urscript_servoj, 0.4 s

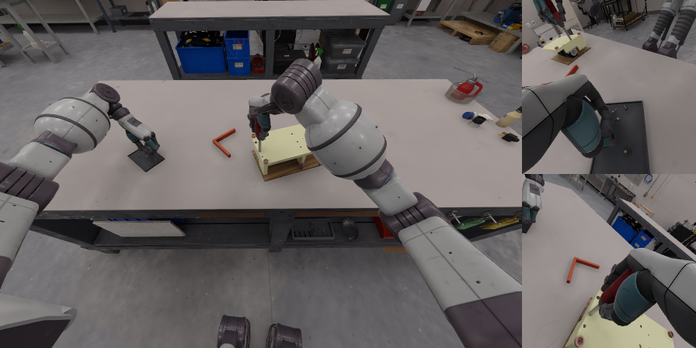R joints 77 20 -47 115 36 -89 30, 690 81 196, 6 6 -100, 84 54 8, 24, tips 22 35 153, 34 78 155, 9 79 154. L joints 76 52 -36 53 96 -106 -98, 677 578 20, -18 0 -98, 8 100 -2, 0, tips 24 -49 133, 28 -64 135, 9 -55 81. Torso joints 417. Base. Head 8 54. Camera 215 10 600, 58 8 -81, 14 -99 0
servoj([1.3403, 0.3514, -0.8231, 2.0104, 0.6232, -1.5553, 0.5308]) # right
rq_move(204) # right
set_thumb([0.022, 0.035, 0.153]) # right
set_index([0.034, 0.078, 0.155]) # right
set_middle([0.009, 0.079, 0.154]) # right
servoj([1.3217, 0.9140, -0.6369, 0.9218, 1.6683, -1.8500, -1.7102]) # left
rq_move(255) # left
set_thumb([0.024, -0.049, 0.133]) # left
set_index([0.028, -0.064, 0.135]) # left
set_middle([0.009, -0.055, 0.081]) # left
set_torso([0.417])
set_base([0.000, 0.000, 0.0000])
set_head([0.1402, 0.9424])

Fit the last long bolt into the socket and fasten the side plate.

servoj([1.3411, 0.3514, -0.8249, 2.0100, 0.6205, -1.5557, 0.5302]) # right
rq_move(236) # right
set_thumb([0.025, 0.061, 0.145]) # right
set_index([0.032, 0.063, 0.150]) # right
set_middle([0.008, 0.068, 0.149]) # right
servoj([1.2634, 0.9452, -0.5853, 0.9773, 1.7601, -1.6932, -1.3242]) # left
set_thumb([0.025, -0.052, 0.132]) # left
set_index([0.028, -0.062, 0.134]) # left
set_middle([0.009, -0.055, 0.082]) # left
set_torso([0.415])
set_head([0.1375, 0.9424])
